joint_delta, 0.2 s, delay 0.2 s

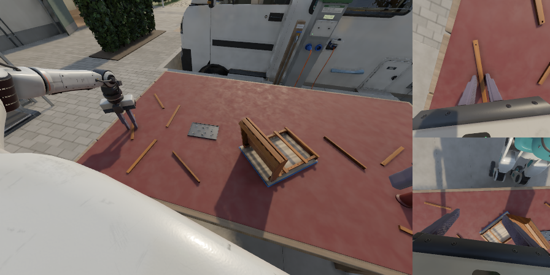R joints -15 132 28 113 -50 81 -144, 371 -302 302, -1 0 -100, 0 100 0, 128. L joints 94 70 -122 62 -74 66 29, 438 602 16, 0 0 -100, 66 -75 0, 26. Torso joints 331. Base. Head 25 50. Camera 140 33 535, 58 27 -77, 42 -91 0

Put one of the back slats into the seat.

L500500500500500500500483 B500500500 E499500
